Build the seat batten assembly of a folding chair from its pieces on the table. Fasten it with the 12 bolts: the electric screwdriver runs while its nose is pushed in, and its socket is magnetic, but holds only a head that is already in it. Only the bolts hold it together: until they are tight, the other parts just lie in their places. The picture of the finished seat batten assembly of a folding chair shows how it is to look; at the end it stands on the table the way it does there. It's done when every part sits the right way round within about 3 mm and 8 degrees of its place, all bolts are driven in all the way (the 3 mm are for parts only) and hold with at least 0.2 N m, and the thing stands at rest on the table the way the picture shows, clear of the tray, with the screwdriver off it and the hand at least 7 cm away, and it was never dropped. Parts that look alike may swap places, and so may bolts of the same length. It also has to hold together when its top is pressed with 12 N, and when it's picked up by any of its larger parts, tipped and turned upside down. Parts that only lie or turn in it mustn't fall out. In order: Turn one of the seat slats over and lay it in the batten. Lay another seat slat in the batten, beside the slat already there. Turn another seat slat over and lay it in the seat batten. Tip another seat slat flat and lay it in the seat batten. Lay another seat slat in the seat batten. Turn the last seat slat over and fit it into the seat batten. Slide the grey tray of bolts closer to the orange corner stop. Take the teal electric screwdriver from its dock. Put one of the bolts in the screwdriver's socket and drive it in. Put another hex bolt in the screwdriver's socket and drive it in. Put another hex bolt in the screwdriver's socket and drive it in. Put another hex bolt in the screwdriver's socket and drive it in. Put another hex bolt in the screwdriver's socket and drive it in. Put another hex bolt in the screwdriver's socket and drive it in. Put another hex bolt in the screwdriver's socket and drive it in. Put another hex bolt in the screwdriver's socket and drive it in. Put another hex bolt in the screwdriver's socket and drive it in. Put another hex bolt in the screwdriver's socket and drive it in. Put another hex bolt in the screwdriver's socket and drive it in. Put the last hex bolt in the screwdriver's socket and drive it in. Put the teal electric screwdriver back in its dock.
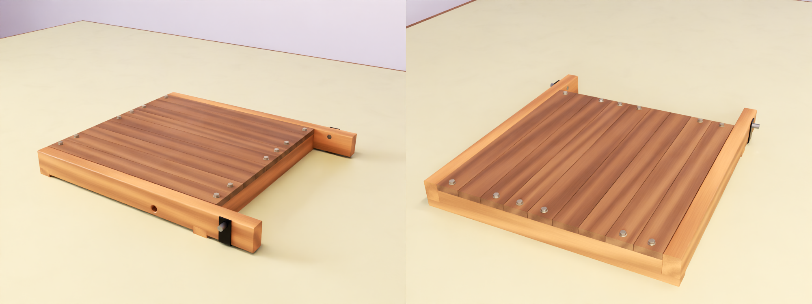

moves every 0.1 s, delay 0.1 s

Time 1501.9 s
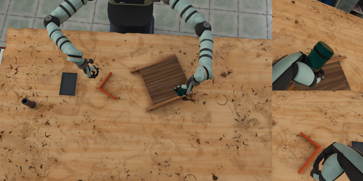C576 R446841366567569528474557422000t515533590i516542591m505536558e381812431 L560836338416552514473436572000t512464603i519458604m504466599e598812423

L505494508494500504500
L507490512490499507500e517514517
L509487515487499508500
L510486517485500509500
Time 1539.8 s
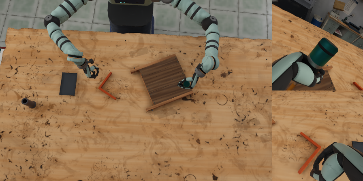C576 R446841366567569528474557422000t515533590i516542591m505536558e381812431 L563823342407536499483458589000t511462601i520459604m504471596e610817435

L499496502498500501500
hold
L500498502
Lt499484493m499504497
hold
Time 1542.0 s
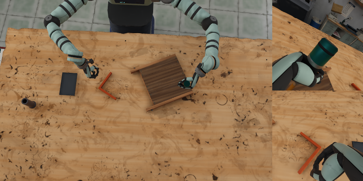C576 R446841366567569528474557422000t515533590i516542591m505536558e381812431 L563822342406535499484459590000t511462601i519459603m504471596e610818436

hold
Li497512494
Li496510495
Li496512494m500502499
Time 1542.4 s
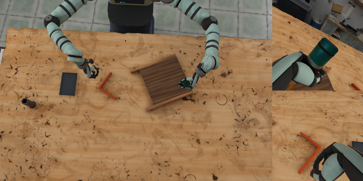C576 R446841366567569528474557422000t515533590i516542591m505536558e381812431 L563822342406535499484459590000t511462601i519459604m504471596e610818436

Li498515492
hold
Li496512494
hold
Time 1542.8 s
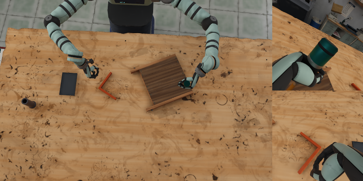C576 R446841366567569528474557422000t515533590i516542591m505536558e381812431 L563822342406535499484459590000t511462601i519459603m504470596e610818436

hold
Li496510495
Li496509496
Li496511494
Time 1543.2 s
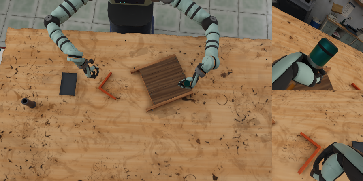C576 R446841366567569528474557422000t515533590i516542591m505536558e381812431 L563822342406535499484459590000t511462601i519459603m504470597e610818436

Li497513493
Li496510495
hold
Li497512494
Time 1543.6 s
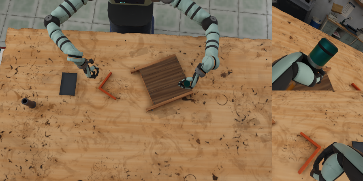C576 R446841366567569528474557422000t515533590i516542591m505536558e381812431 L563822342406535499484459590000t511461601i517459603m504470597e610818436

Li499516492
hold
Li497512494
Li497511495
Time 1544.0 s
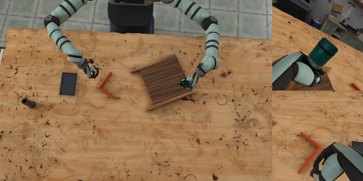C576 R446841366567569528474557422000t515533590i516542591m505536558e381812431 L563822342406535499484459590000t511461601i520459603m504470597e610818436

hold
Li497512494
Li497511495
Li497512494
Li497514493
Li498516491
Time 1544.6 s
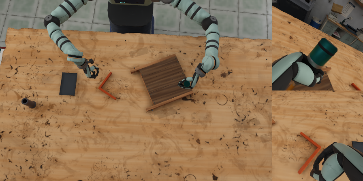C576 R446841366567569528474557422000t515533590i516542591m505536558e381812431 L563822342406535499484459590000t511461601i519459603m504470597e610818436

Li497515492
Li497511495
hold
Li497513494
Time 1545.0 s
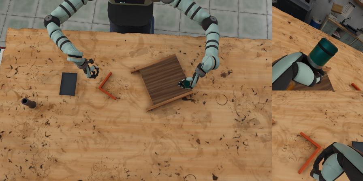C576 R446841366567569528474557422000t515533590i516542591m505536558e381812431 L563822342406535499484459590000t511461601i517458604m504470597e610818436

Lt499485494i498516492m500501500
Li498515492
Li497513493
Li497512494
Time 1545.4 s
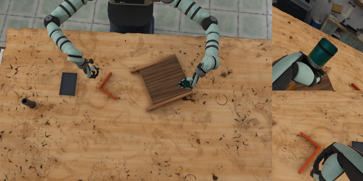C576 R446841366567569528474557422000t515533590i516542591m505536558e381812431 L563822342406535499484459590000t511462601i519460603m504470597e610818436

Li497511495
Lt499485493i496510495
Li496510495
hold
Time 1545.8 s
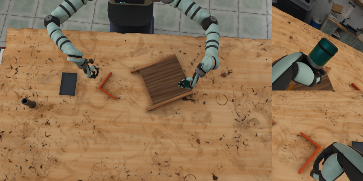C576 R446841366567569528474557422000t515533590i516542591m505536558e381812431 L563822342406535499484459590000t512461601i521460603m504470597e610818436

Lt499486494i496508496
Lm500502498
hold
Li495509496
Lm500502499
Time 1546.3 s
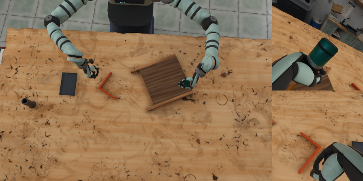C576 R446841366567569528474557422000t515533590i516542591m505536558e381812431 L563822342406535499484459590000t512461601i521460603m504470597e610818436

Li495510495
Li496513493
hold
Lt500486494
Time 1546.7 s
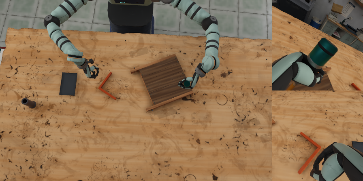C576 R446841366567569528474557422000t515533590i516542591m505536558e381812431 L563822342406535499484459590000t511461601i518459603m504470597e610818436

Li497514493
hold
hold
Li497513493
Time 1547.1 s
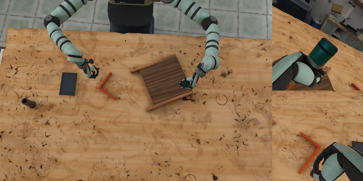C576 R446841366567569528474557422000t515533590i516542591m505536558e381812431 L563822342406535499484459590000t511461601i519460603m504470597e610818436

hold
hold
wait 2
Li497514493
hold
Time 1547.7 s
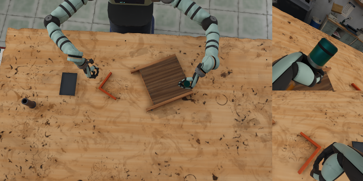C576 R446841366567569528474557422000t515533590i516542591m505536558e381812431 L563822342406535499484459590000t511461601i518460603m504470597e610818436

hold
Li497512494m500501500
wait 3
Li497513493
L494496502
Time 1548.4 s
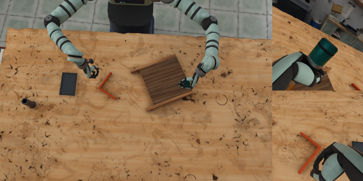C576 R446841366567569528474557422000t515533590i516542591m505536558e381812431 L563822342406535499484459590000t511461601i519460603m504470597e610818436

L487495502499500500500
L476493501498499501500i497513493
L465491500497499501500
L455490498497499501500
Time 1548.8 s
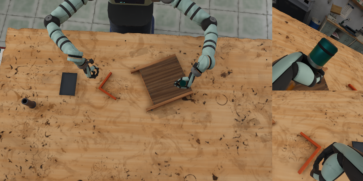C576 R446841366567569528474557422000t515533590i516542591m505536558e381812431 L553820342406533497484461591000t511461601i519460603m504470597e608819434

L449489497496499502500
L446489497495498503500
L446488499495498503500
L446488499496498502500
